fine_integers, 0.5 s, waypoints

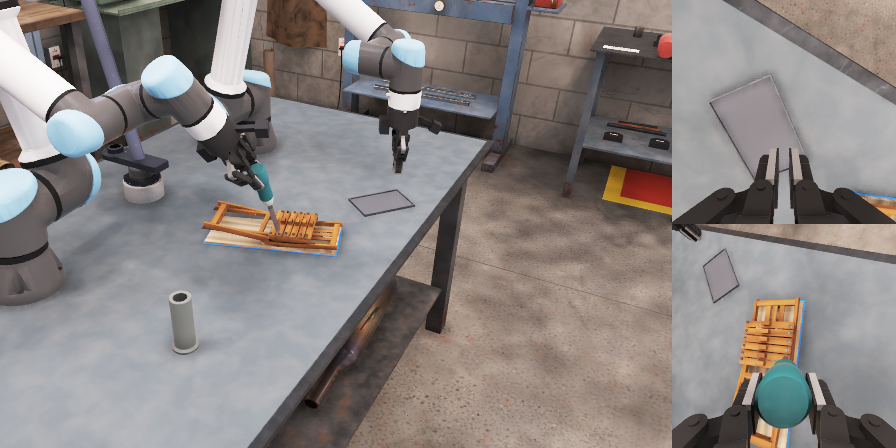R 438 -130 224, 28 52 -81, 43 -82 -38, 34. L 601 256 131, 0 0 -100, 48 -88 0, 8. Camera 1077 -1069 772, -38 78 -51, 89 45 3
43767,-13027,22417,-25511,-4895,-5337,3398,60085,25603,13123,30410,7836,-83,800

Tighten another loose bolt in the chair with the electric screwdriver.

44761,-5679,25199,-28840,-6396,-4909,0,60078,25606,13129,30400,7864,-104,900
